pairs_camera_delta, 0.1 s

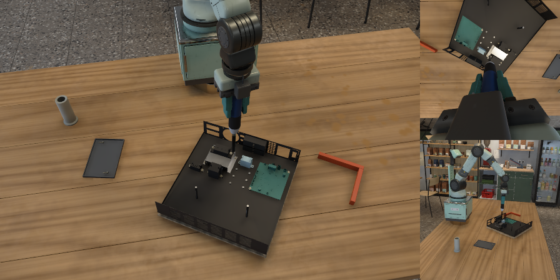R 63 -78 913, 2 63 77, -95 26 -19, 32. Camera 892, -2 -64 -76

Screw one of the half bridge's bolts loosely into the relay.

position x=+1 y=+0 z=-1 rotation rx=+0.4 ry=+11.3 rz=+13.4 grip=-31
